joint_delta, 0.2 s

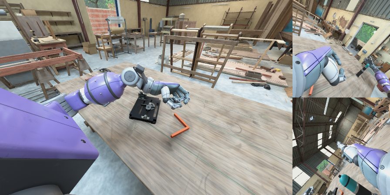R joints 41 40 31 64 128 -86 4, 474 -419 240, 8 99 15, 98 -11 16, 0, tips 65 96 80, 23 81 105, 5 84 111, -13 78 105. L joints 53 63 -19 121 111 -46 33, 442 111 287, -25 -87 -42, -96 29 -4, 5, tips 18 -33 106, 18 -62 108, 6 -43 74, -10 -40 66. Torso joints 392. Base. Head 40 38. Camera 165 55 524, 60 50 -62, 64 -77 0

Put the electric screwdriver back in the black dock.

done
